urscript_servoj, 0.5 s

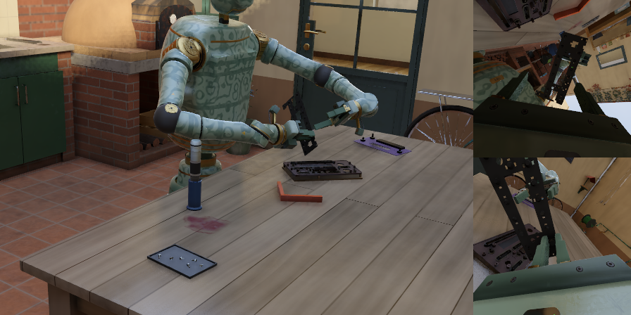R joints 48 53 -62 107 -42 21 45, 514 -95 171, 40 90 -14, 71 -21 67, 14. L joints 75 32 -79 68 -57 95 14, 493 61 189, -43 -88 -20, 63 -45 63, 92. Torso joints 284. Base. Camera 1328 -1839 692, -51 81 -30, 84 54 5
servoj([0.8427, 0.9316, -1.0832, 1.8614, -0.7413, 0.3651, 0.7886]) # right
rq_move(223) # right
servoj([1.3059, 0.5632, -1.3761, 1.1866, -0.9934, 1.6506, 0.2404]) # left
rq_move(42) # left
set_torso([0.284])
set_base([0.000, 0.000, 0.0000])

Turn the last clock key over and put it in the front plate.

servoj([0.7018, 0.8106, -0.9614, 1.8392, -0.6078, 0.3569, 0.7808]) # right
rq_move(234) # right
servoj([1.2579, 0.4414, -1.3420, 1.0361, -0.8788, 1.7144, 0.3114]) # left
set_base([0.000, 0.000, 0.0001])
